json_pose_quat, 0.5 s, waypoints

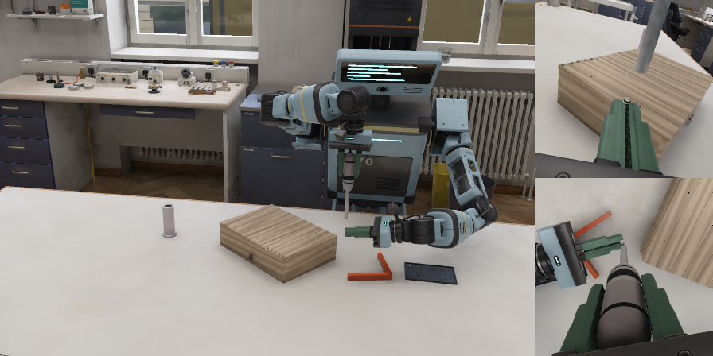R 553 -84 1081, 0 0 -100, -8 -100 0, 33. L 557 -72 895, -8 -99 -15, -100 8 0, 2. Base. Camera 2054 -68 1643, -92 -15 -37, -17 99 1
{"right": {"position": [0.553, -0.084, 1.081], "rotation": [0.000, 0.999, -0.041, -0.001], "gripper": 0.033}, "left": {"position": [0.557, -0.072, 0.895], "rotation": [0.481, 0.515, -0.557, 0.440], "gripper": 0.002}, "base": [0.000, 0.000, 0.000]}

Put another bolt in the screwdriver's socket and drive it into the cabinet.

{"right": {"position": [0.553, -0.083, 1.078], "rotation": [-0.001, 0.999, -0.042, -0.001], "gripper": 0.000}, "left": {"rotation": [0.480, 0.515, -0.557, 0.440], "gripper": 0.000}}
